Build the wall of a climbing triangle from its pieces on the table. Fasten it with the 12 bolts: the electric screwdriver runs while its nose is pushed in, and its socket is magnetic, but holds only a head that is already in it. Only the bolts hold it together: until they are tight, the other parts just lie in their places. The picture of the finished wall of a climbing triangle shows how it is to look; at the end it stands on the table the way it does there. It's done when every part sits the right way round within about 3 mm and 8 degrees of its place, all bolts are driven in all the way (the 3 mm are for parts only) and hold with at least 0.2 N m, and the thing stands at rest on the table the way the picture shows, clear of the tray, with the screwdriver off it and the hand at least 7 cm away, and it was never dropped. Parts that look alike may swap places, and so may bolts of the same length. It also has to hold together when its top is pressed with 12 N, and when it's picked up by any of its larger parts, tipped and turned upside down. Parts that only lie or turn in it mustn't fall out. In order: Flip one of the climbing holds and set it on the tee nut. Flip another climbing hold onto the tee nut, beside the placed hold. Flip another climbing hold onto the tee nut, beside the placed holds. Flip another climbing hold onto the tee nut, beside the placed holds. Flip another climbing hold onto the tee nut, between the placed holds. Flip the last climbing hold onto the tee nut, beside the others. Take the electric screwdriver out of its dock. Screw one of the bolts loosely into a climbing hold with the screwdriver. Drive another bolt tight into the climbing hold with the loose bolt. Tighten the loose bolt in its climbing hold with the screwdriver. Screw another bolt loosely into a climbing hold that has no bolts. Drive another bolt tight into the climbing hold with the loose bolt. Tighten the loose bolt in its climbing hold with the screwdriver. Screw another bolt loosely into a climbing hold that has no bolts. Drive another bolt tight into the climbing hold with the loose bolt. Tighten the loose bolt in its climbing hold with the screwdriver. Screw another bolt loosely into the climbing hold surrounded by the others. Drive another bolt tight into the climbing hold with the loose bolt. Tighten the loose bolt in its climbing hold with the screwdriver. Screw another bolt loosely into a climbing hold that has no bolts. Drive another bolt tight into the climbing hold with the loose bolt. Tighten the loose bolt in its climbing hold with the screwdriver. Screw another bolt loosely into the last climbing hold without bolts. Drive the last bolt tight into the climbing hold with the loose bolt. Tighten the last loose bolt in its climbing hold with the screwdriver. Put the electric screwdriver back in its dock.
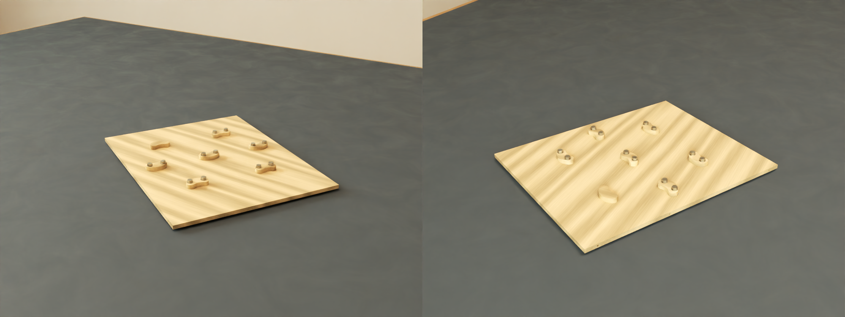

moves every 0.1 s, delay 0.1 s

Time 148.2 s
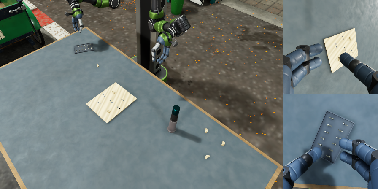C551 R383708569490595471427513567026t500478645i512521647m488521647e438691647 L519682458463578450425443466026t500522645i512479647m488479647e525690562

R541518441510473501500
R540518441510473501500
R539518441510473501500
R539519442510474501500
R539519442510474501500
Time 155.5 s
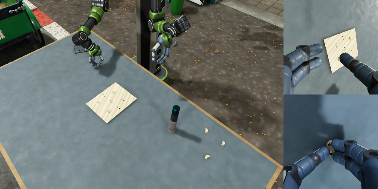C551 R419740514499600499401499486001t500491644i512509646m488509646e426670594 L519682458463578450425443466026t500522645i512479647m488479647e525690562

R500500502t500503499i500497499m500497499
R500499502t500504499i500496499m500496499
Rt500505498
R500499502i500496498m500495498
R500498502
Ri500496498
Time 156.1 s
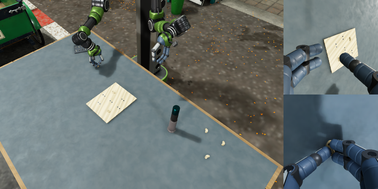C551 R419740514499600499401499486000t500492644i512507646m488508646e426671595 L519682458463578450425443466026t500522645i512479647m488479647e525690562

hold
R500499501
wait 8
R500497502 L497500500498502499500
R500491502 L491501497495505497500
R499484503500501499500 L480504493490510494500
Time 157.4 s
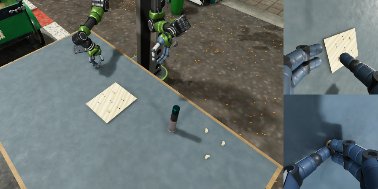C551 R419740515499600499401499486000t500492644i512507645m488508646e426671595 L519682458463578450425443466026t500522645i512479647m488479647e525690562

R497476503501503497500 L467507488484516491500
R495471504502506494500 L455510485478521488500
R492469505503508491500 L446510483474525487500
R490469506503511489500 L439509485471527487500
R488470507504512487500 L435509488469527489500
